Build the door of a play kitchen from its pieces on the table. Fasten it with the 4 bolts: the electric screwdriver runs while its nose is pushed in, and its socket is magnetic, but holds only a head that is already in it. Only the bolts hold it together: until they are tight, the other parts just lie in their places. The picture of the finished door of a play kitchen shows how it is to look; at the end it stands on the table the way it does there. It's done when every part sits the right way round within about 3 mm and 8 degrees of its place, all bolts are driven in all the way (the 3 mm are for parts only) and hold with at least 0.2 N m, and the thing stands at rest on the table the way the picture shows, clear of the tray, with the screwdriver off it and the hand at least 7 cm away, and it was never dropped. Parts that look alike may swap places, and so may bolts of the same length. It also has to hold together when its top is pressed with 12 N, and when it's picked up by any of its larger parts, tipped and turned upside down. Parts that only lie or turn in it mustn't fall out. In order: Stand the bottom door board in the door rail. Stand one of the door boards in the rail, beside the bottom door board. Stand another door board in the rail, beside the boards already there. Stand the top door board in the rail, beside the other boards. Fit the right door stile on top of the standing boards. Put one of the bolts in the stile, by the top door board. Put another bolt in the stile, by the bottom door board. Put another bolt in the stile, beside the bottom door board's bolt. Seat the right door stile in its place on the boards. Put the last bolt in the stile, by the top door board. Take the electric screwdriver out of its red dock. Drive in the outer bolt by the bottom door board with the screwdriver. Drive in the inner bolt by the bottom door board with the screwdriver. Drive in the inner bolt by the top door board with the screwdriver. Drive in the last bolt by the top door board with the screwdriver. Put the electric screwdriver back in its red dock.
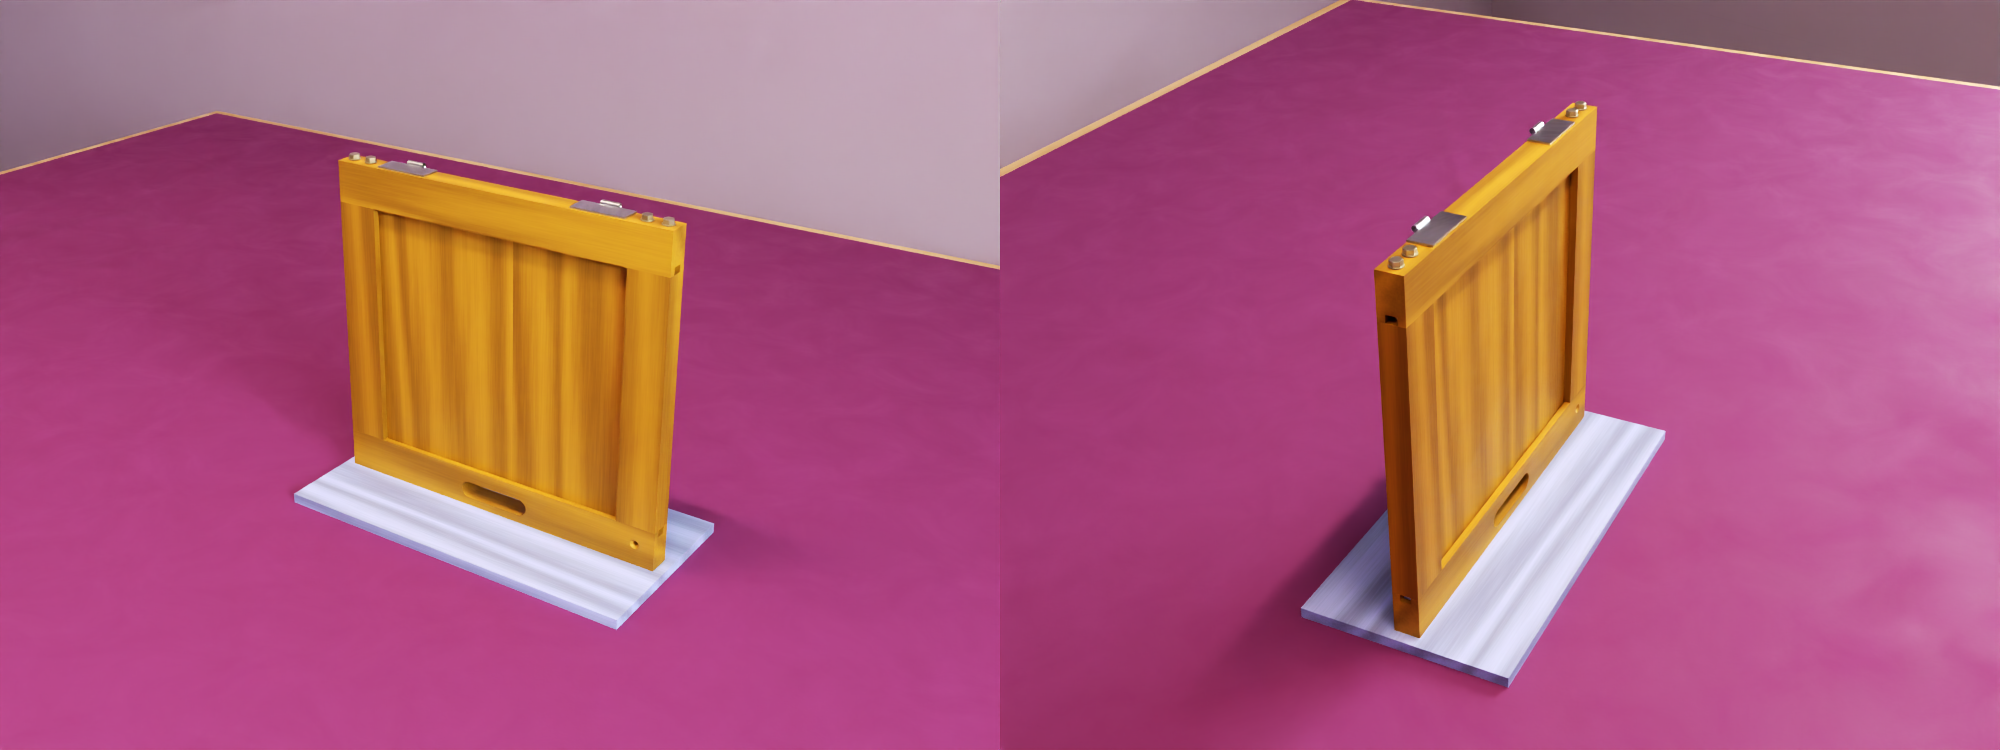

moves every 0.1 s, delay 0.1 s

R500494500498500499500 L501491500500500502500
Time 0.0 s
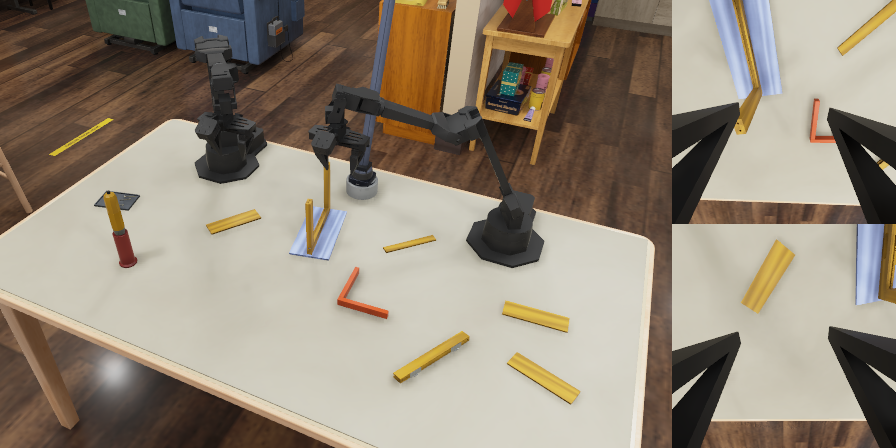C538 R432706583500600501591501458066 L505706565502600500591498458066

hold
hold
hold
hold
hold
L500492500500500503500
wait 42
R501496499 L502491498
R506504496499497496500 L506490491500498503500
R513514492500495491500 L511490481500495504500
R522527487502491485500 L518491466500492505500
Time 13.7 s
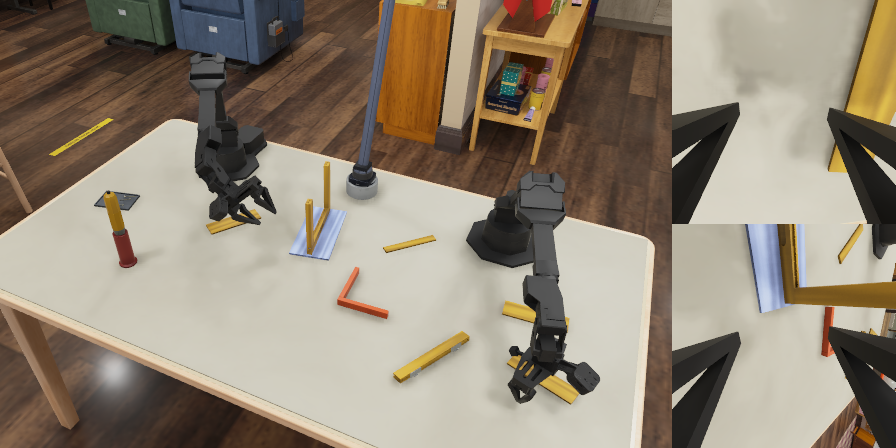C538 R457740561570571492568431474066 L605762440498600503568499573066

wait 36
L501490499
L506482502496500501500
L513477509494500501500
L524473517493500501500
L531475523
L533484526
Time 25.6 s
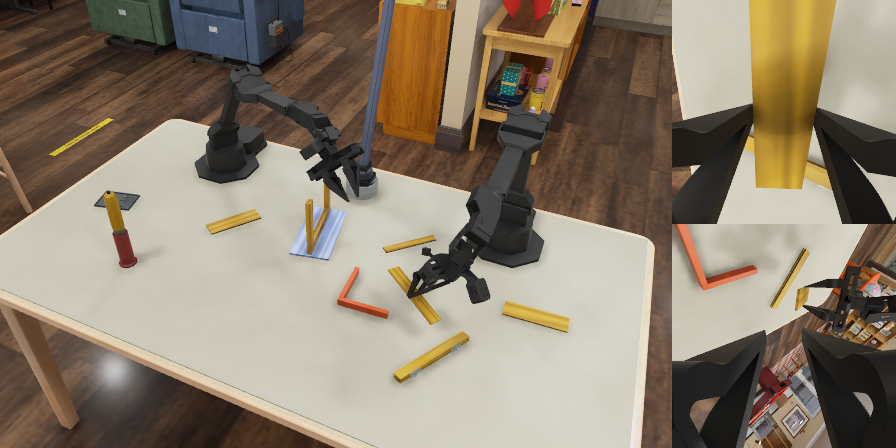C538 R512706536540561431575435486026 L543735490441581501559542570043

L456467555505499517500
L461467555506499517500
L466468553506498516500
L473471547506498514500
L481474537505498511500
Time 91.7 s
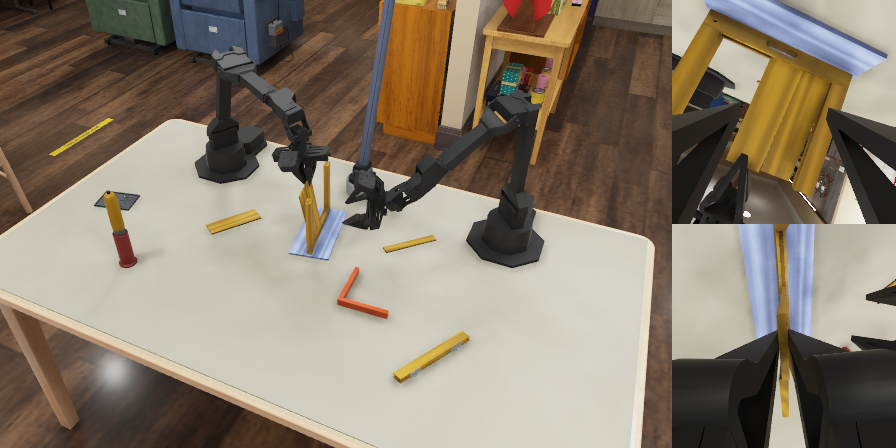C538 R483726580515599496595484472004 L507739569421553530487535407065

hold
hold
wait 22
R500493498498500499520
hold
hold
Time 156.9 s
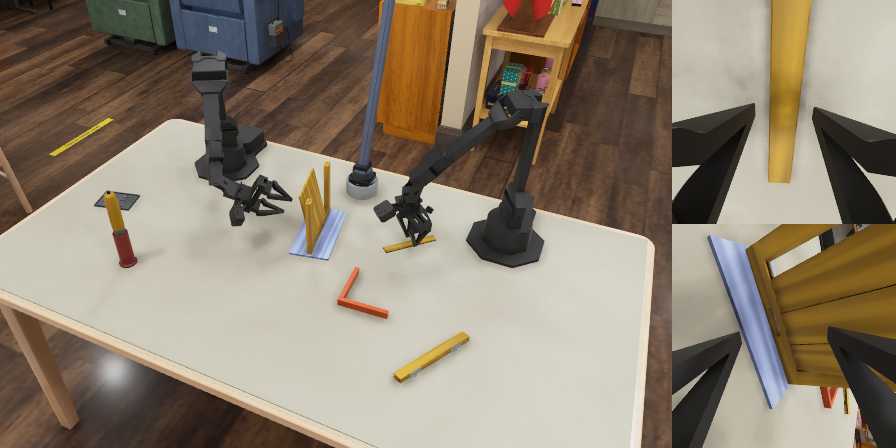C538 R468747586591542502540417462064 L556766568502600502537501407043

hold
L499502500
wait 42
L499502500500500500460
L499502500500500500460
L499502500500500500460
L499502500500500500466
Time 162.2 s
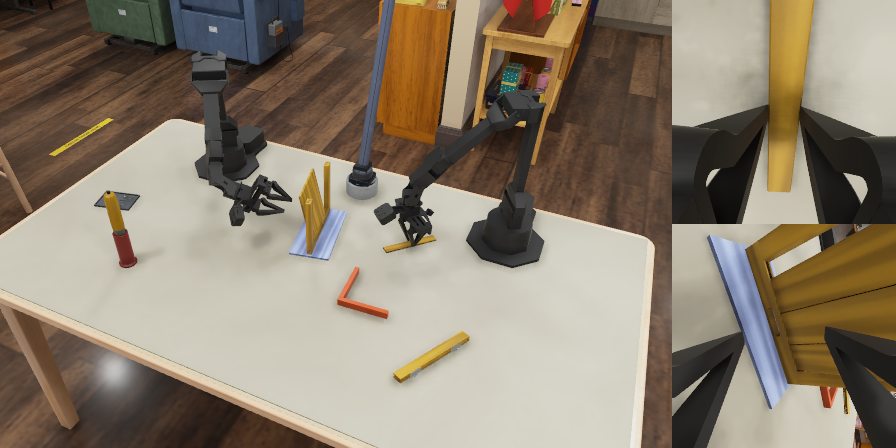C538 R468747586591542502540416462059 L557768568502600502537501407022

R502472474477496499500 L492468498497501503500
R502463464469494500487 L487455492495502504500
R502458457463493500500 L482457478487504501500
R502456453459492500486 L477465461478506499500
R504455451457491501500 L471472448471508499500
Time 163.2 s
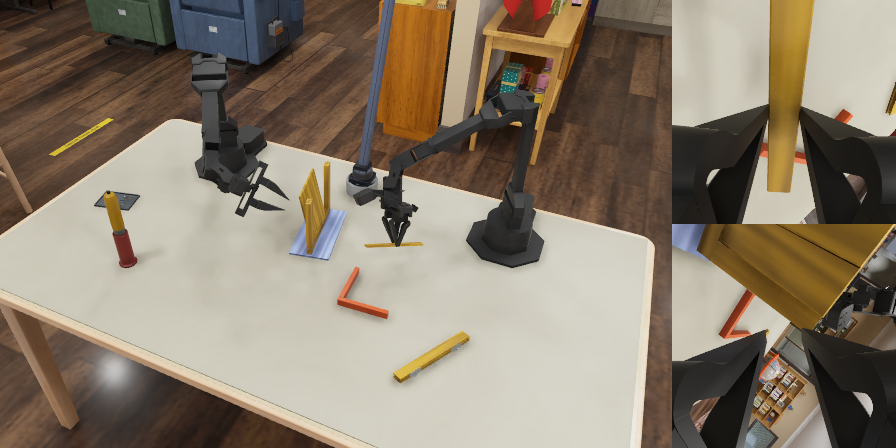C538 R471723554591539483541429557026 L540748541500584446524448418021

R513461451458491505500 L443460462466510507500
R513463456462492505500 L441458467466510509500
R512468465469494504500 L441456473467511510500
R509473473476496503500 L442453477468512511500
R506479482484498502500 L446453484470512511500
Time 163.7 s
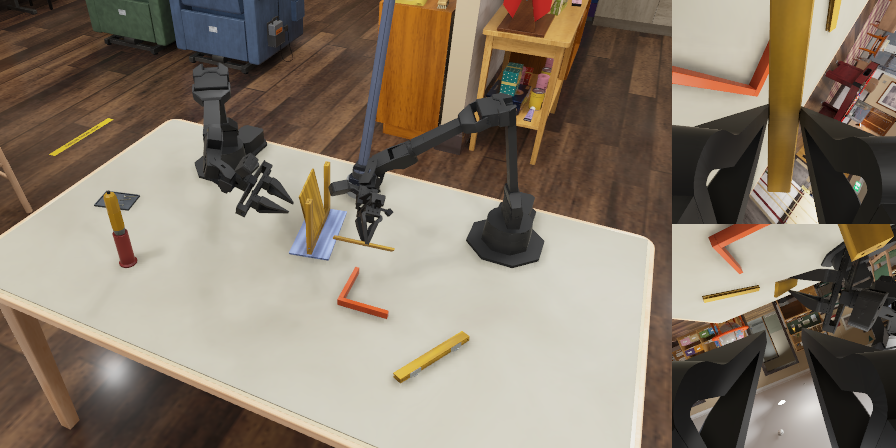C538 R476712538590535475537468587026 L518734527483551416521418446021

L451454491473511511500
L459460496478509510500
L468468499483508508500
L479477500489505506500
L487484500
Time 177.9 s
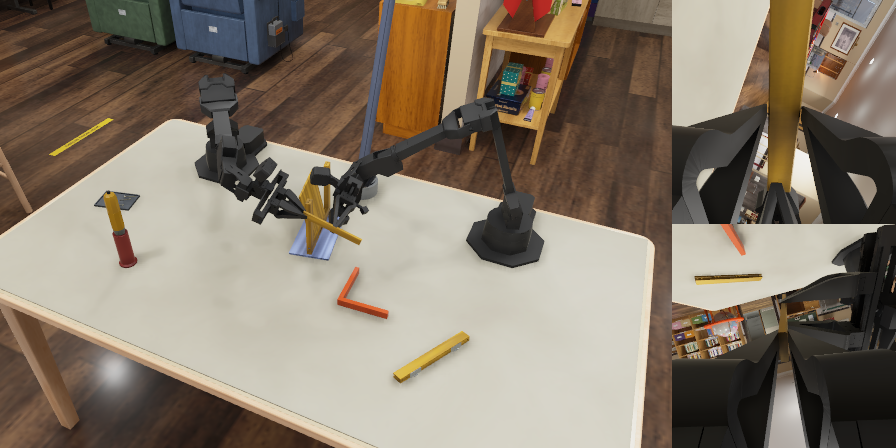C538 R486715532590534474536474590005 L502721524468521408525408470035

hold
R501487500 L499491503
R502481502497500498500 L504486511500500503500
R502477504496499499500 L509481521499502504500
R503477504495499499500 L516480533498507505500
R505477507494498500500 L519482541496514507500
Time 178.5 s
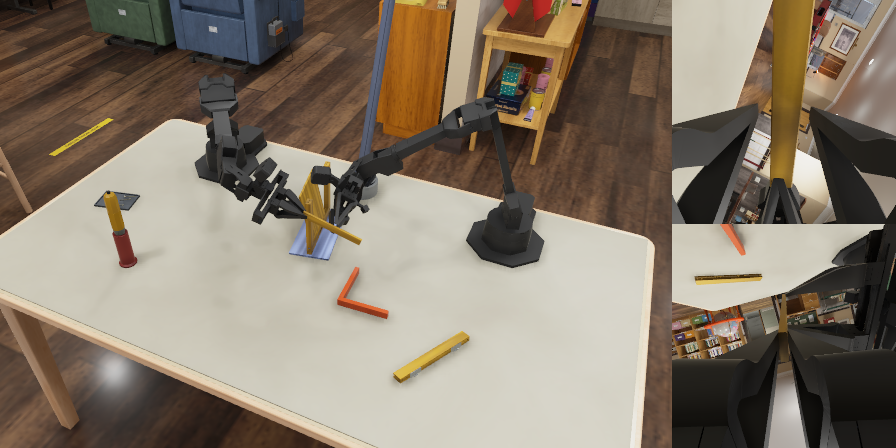C538 R486715532590534474536474590005 L504721528467521408525408470038

R509479512492495502500 L517494544495525505500
R515481521490490506500 L512508546495534501500
R523484536486484511500 L507516554495540496500
R529486548482478515500 L502518563495541491500
R533488556479472518500 L498516570493540488500
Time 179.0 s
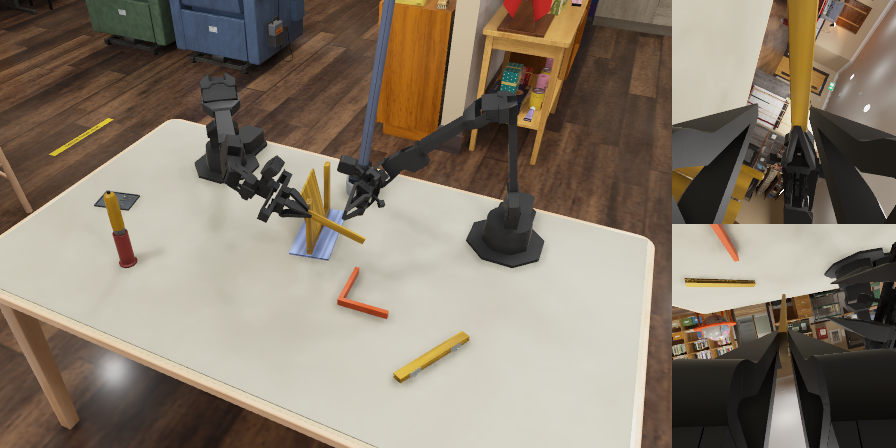C538 R489717537590539479530481594005 L509724544439517423516407468038

R533491559478469520500 L497515573491538487500
R529493560478468521500 L499513572490536487500
R523491558477468520500 L503513572489535488500
R517488557476468520500 L509513571489535488500
R511486555476468520500 L514514569489534488500
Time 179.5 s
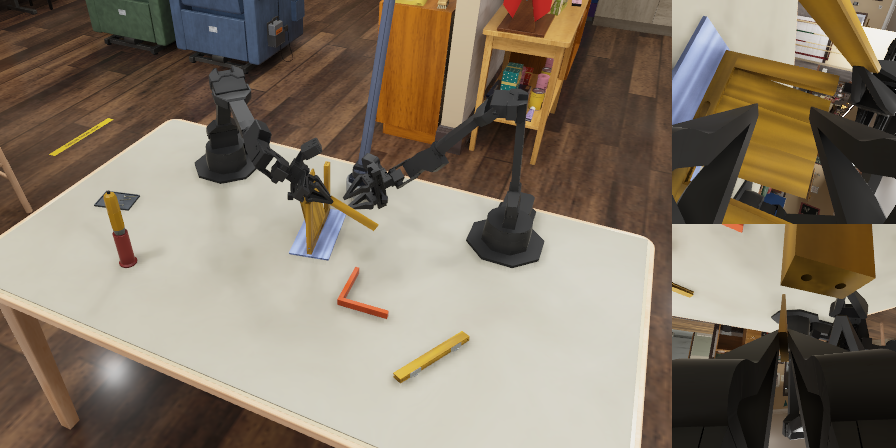C538 R501722559578562503489509599005 L509735572412526460480404480038

R505486552477468520500 L516512563489531490500
R499486549478468520500 L516510554491526492500
R495486545478468520500 L515506540493520495500
R492485542478468520500 L512503528495514497500
R490483540478469521500 L508498517497509499500
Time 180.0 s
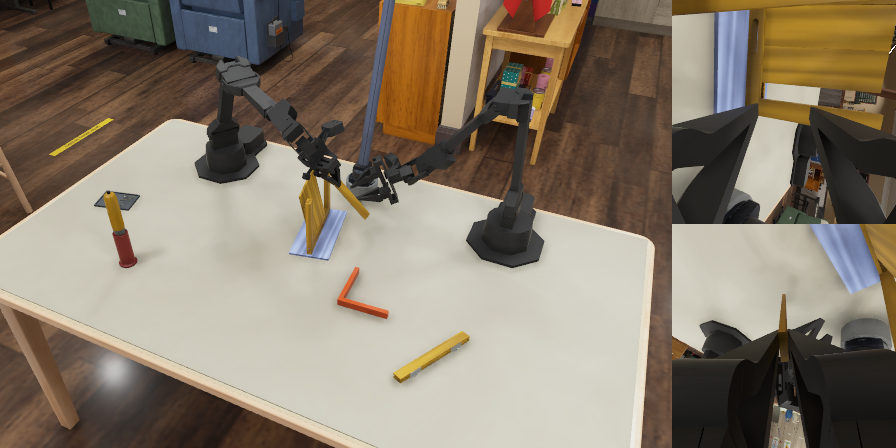C538 R504723579552585513441524577005 L515743596408539493461408507038

R487481537478469521500 L505495510
R482478534479470520500 L503493506500503501500
R477479529481474517500
R473484521485483510500
R472491513489491504500 L500490502
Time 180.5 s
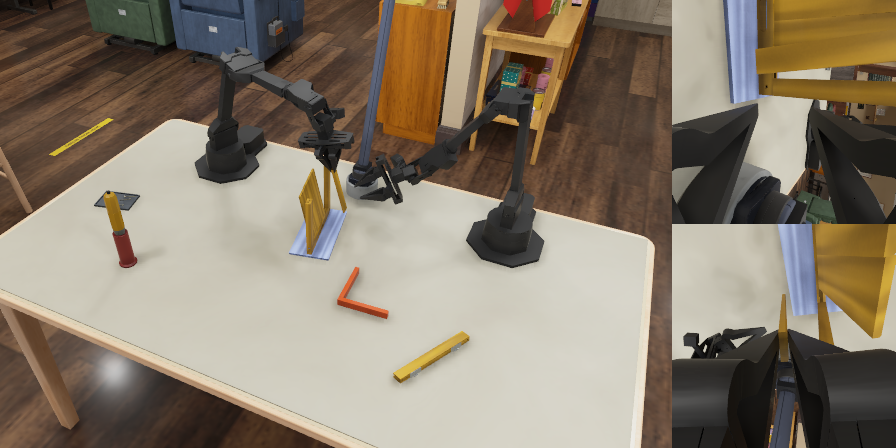C538 R499722594519598505408516537005 L517746600409541499459410513038

R475496507493497499500
R481496505496499497500 L500490502
R488494503497500496500
hold
hold
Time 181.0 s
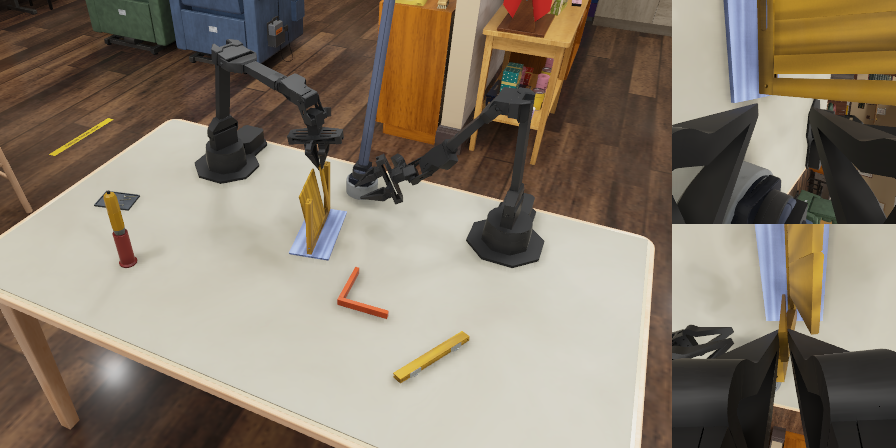C538 R490724598514599499405514528005 L517745600409542499459410513038

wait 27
R500487502
R501487503
R500488505497500497500
R500488506
R499489505
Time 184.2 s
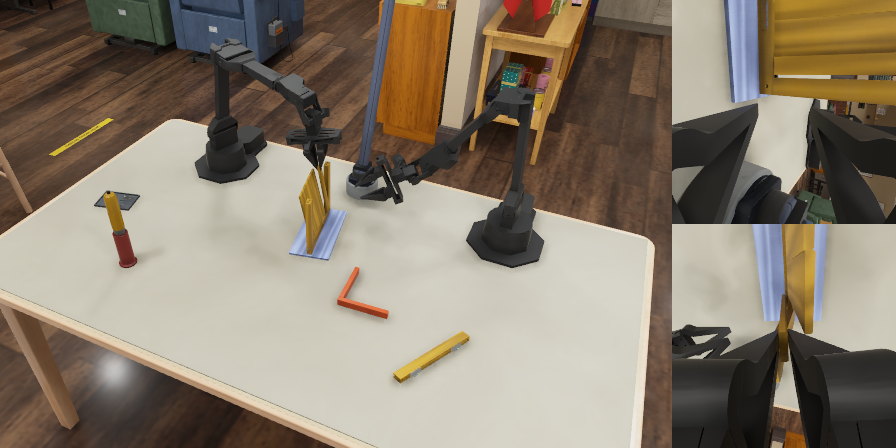C538 R490724599515599499405514528005 L518746600409542499459410513038

R498489503
R496490502
R496491501
R496492501
R496493501
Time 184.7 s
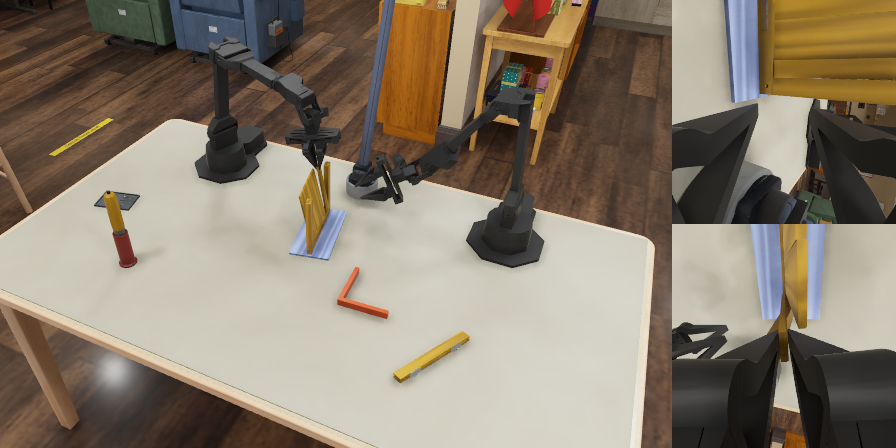C538 R489725600515599498405515528005 L518746600409542499459410513038

R495492501
R494491500
R492492500
R492492501
hold
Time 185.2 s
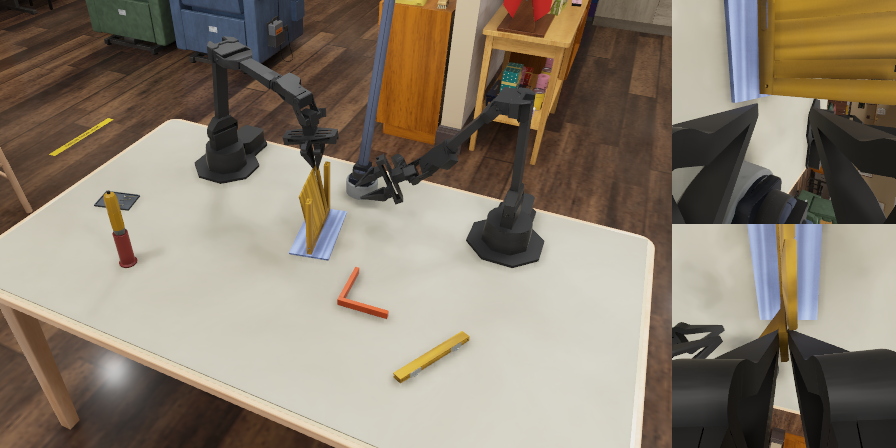C538 R488725600515599498405515527005 L518746600409542499459410513038

R497492500
R500496499499500499500
R502500498500500500500
R503501498
R503502497
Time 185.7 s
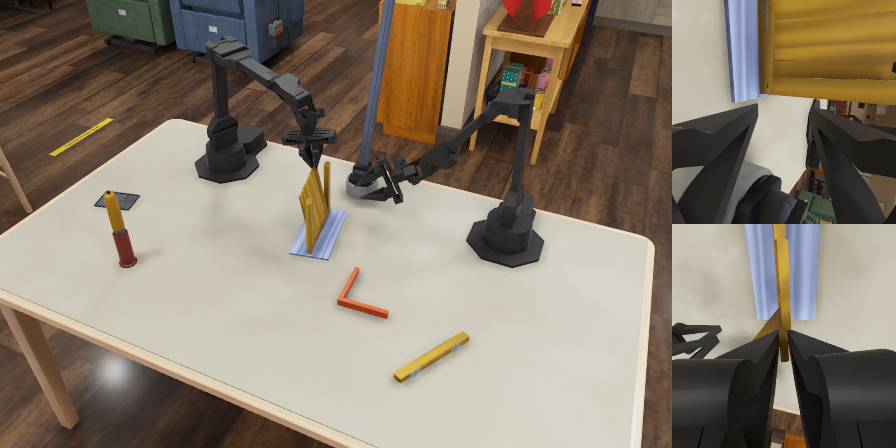C538 R487726601515599498405515528005 L518745600409542499459410513038

hold
R502500498
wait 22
R501499498
R500490498499500499500
R500480497498500498500
R503480495
R506484493499500499500
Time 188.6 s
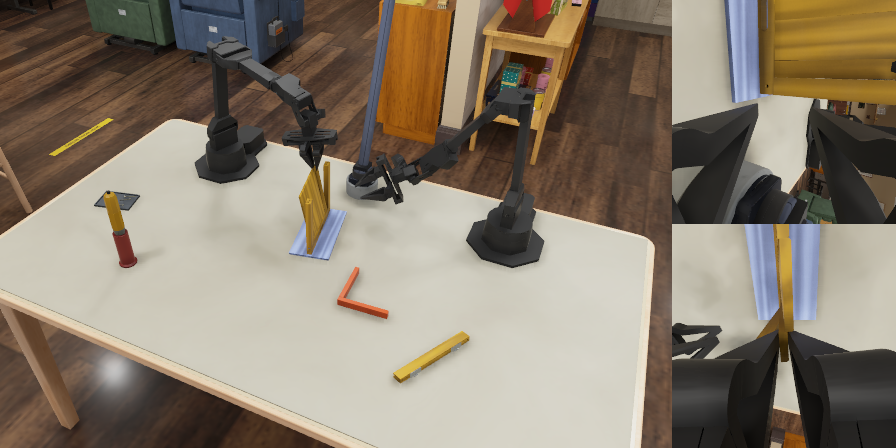C538 R487725600515599498405515528005 L518745600409542499459410513038

R508489491
R509493491
R507493492
hold
hold
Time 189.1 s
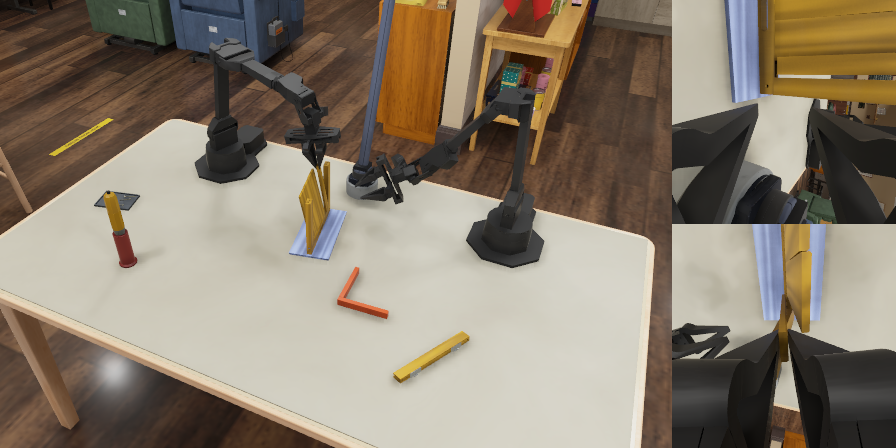C538 R489723598515599499405515528005 L518745600409542499459410513038

R502493497
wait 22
R501493499
R500492501498501498500
R500491504
R500492506
R500491507497500497500
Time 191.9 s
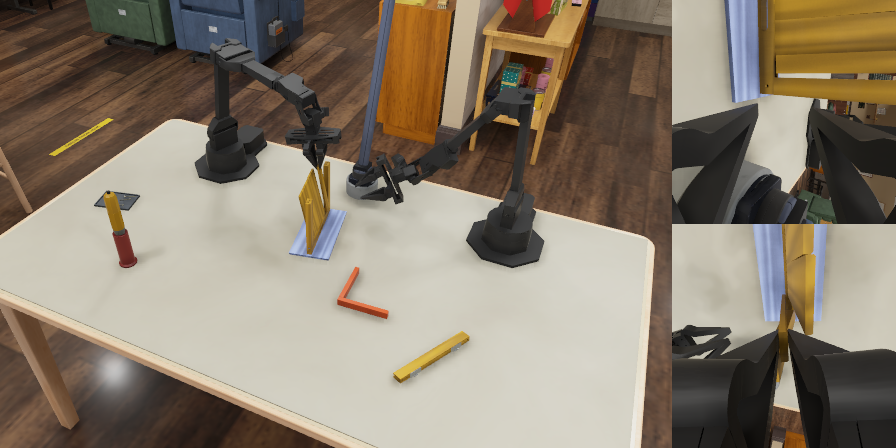C538 R490724598515599499405514528005 L518745600409542499459410513038

R499490505
R498489503
R497490502
R497491501
R497493501
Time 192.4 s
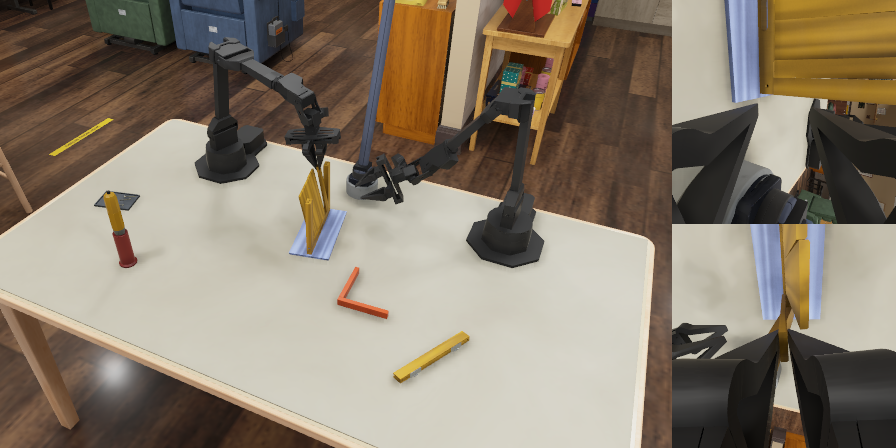C538 R489725600515599498405515528005 L518745600409542499459410513038

R497493501
R495493501
R493493501
R492493501
R493493501
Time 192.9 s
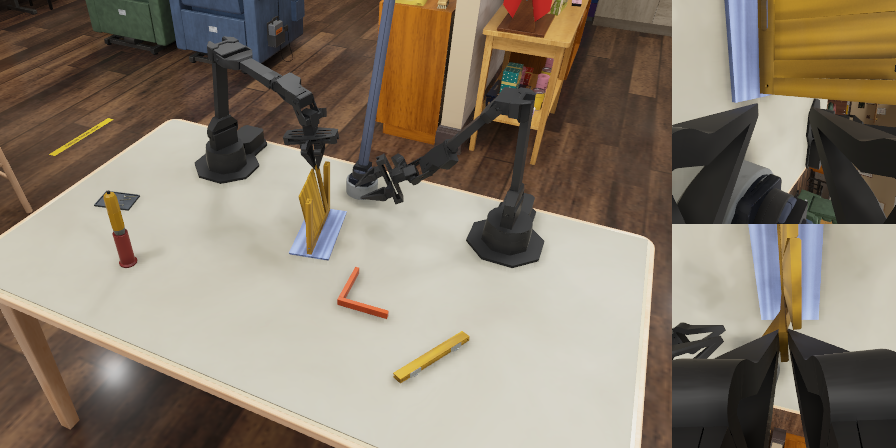C538 R488725600516599498405516528005 L518745600409542499459410513038

hold
R498493500
R500497498500500499500
R502500498500500500500
R503501497
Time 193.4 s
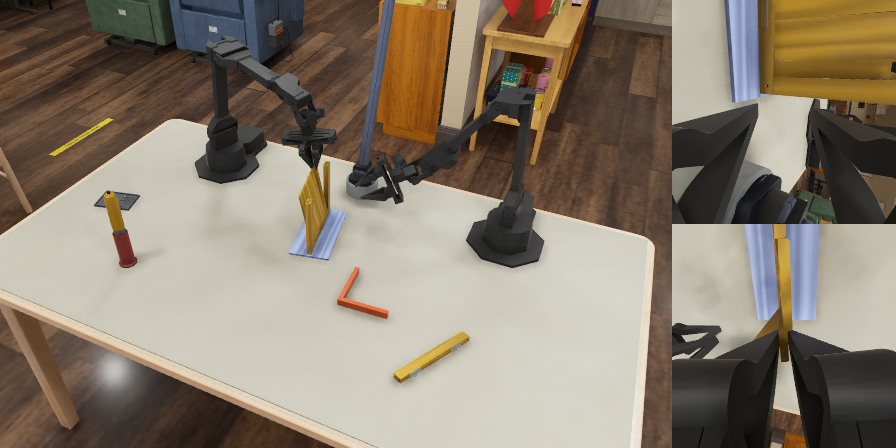C538 R487726601516599498405516528005 L518745600409542499459410513038

R503501497
hold
hold
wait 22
R501501498500501500517
hold
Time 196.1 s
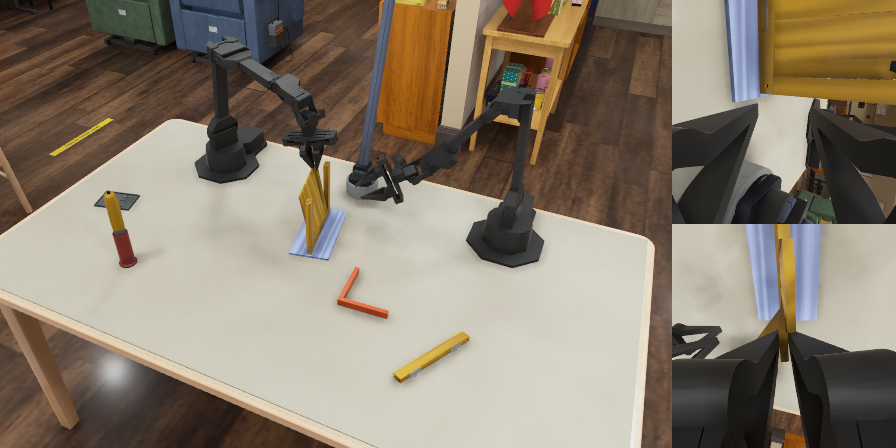C538 R487726600516599498405516528005 L518745600409542499459410513038

hold
hold
R501496498499500499500
hold
hold
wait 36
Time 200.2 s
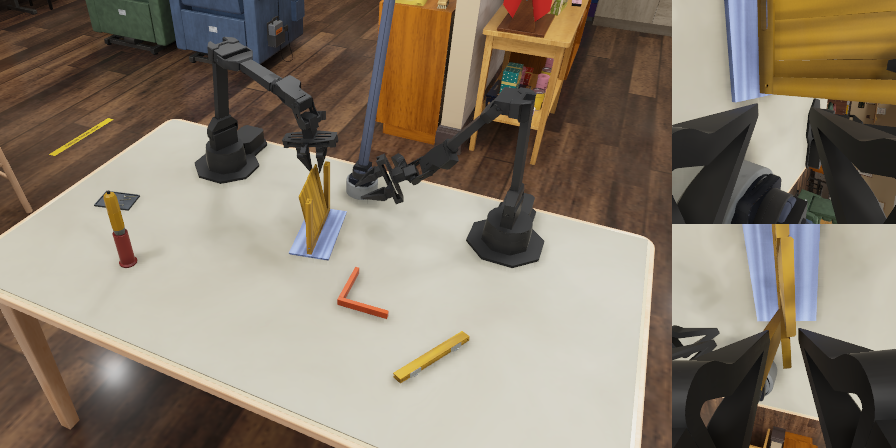C538 R487728600515599499405515528022 L518745600409542499459410513038

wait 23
L495491495501497502500
L491492485501493502500
L486491470501487502500
L482491456502481502504
L483493444503477501500
L486494435504473500500
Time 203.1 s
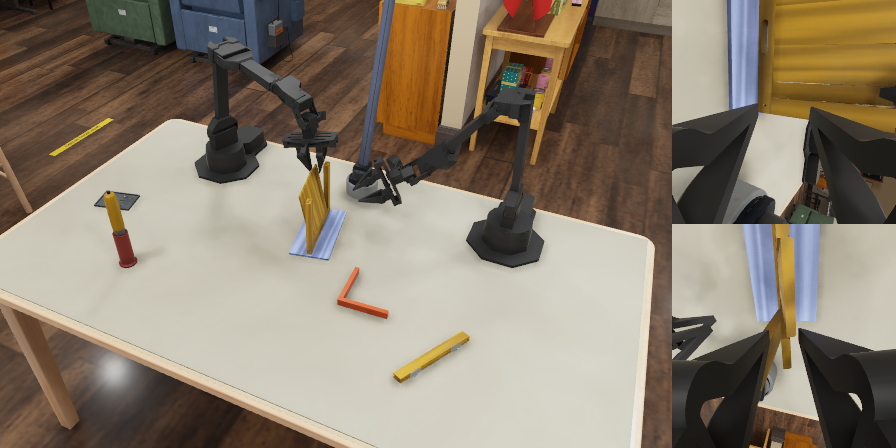C538 R487728600515599499405514528022 L515745590410542487457410507042

L491495429504471499500
L497495427505471499500
L501496428506470499500
L505495429506470498500
L509496430507470498503
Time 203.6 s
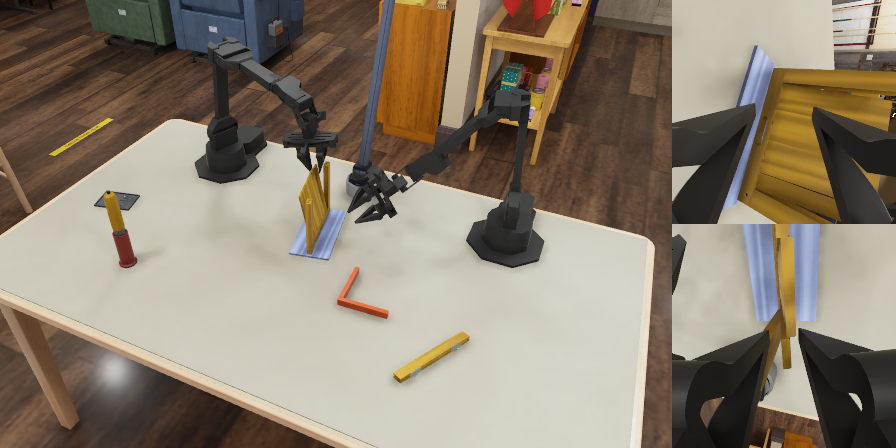C538 R487728600515599499405514528022 L514745562424547456455412485042

L514497430508469498500
L520500430510468498497
L524503433511468497500
L529505437513468497500
L533505440514467498500
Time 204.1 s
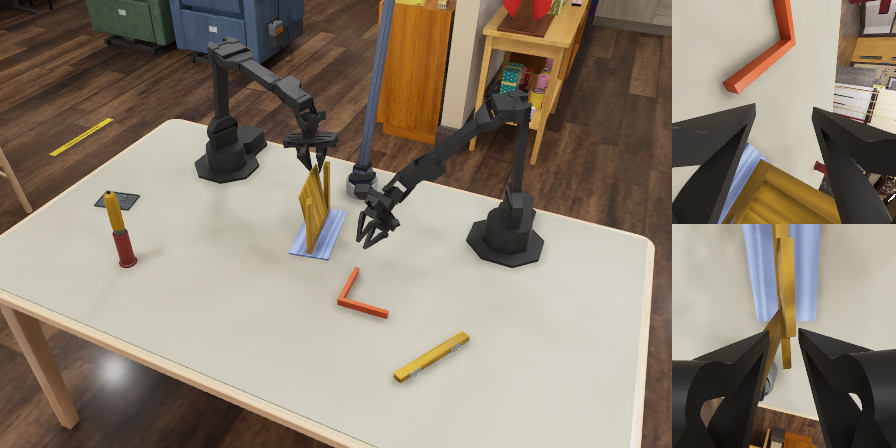C538 R487728600515599499405514528022 L522747534451558435461419457042

L537505444516466499500
L539505447519465500500
L540506451522465502500
L540506455524466504503
L538506460525467507500
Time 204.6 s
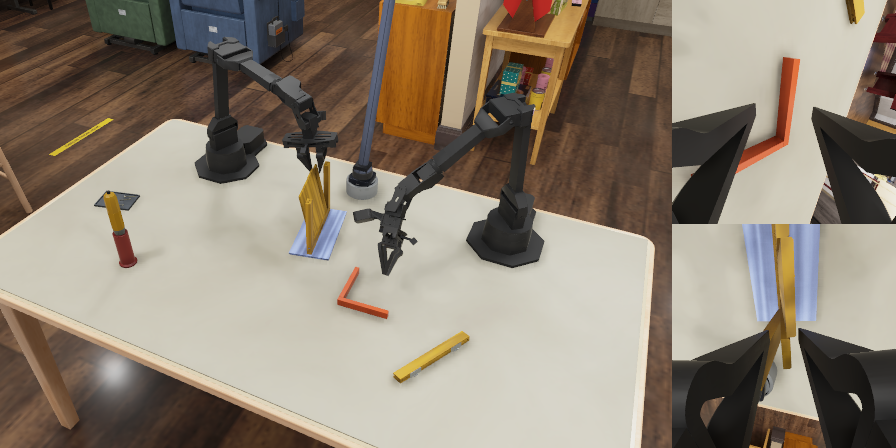C538 R487728600515599499405514528022 L536751514482574435482433428042

L535505464525468510500
L529501466526469514500
L523496466526470518500
L517488463524472522500
L513482460522473526505
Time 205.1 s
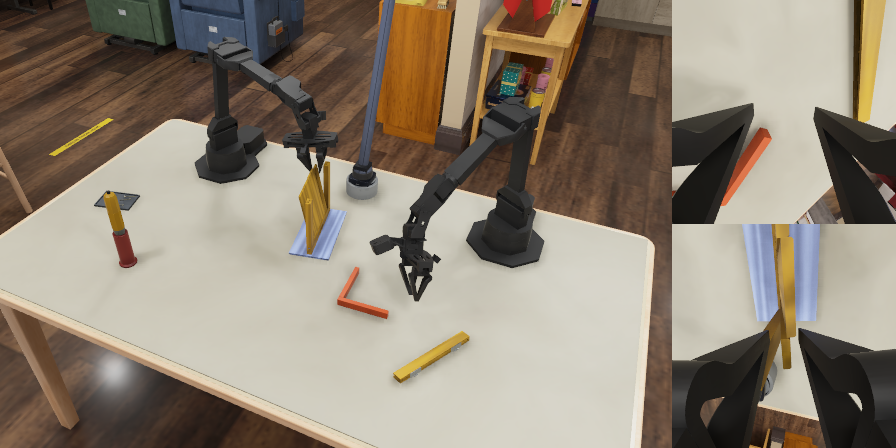C538 R487728600515599499405514528022 L552754498495594465528468409045

L509485461517476527500
L506493464512480525500
L502505475507486518500
L500514487504492511500
L498513495
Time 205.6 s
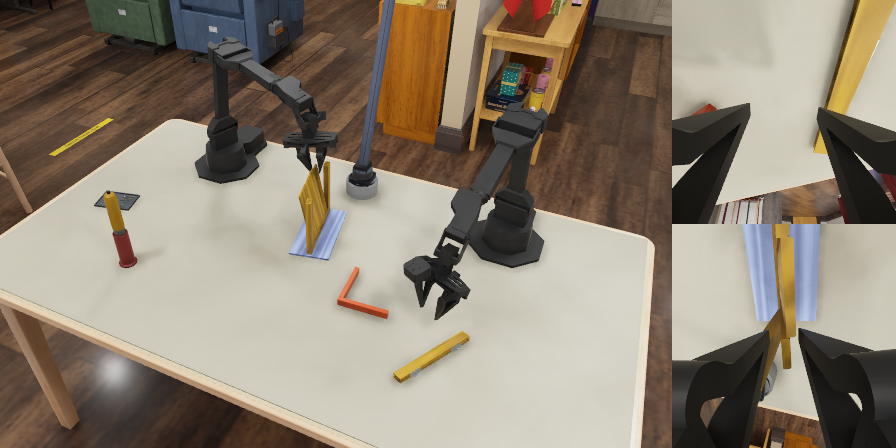C538 R487728600515599499405514528022 L557753486474595481557500418050

hold
L499502499500499501503
hold
hold
L499497498499500501494
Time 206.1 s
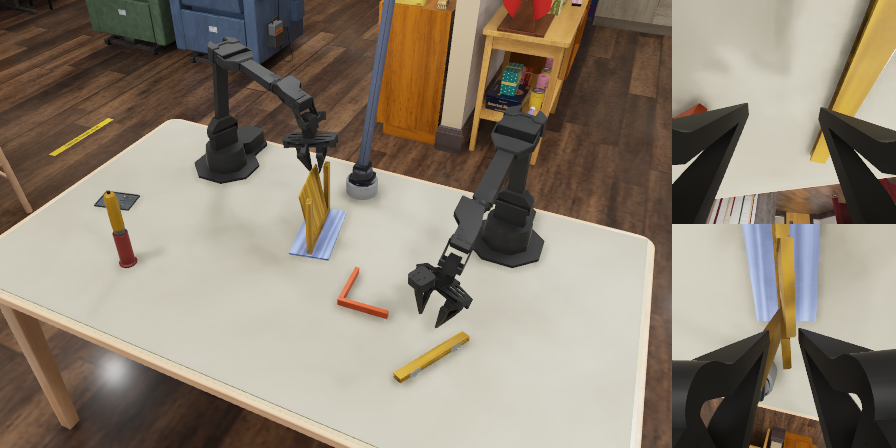C538 R487728600515599499405514528022 L557757486472594483558503419053

hold
hold
hold
hold
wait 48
L499496497499500501503
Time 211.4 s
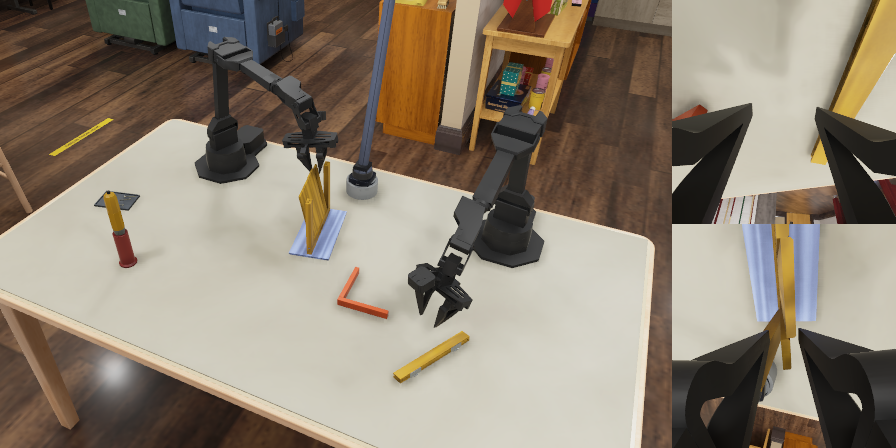C538 R487728600515599499405514528022 L557757486472594483558503419047

L501495492
L504493483498500501497
L510492473498499502500
L517491464
L520498463
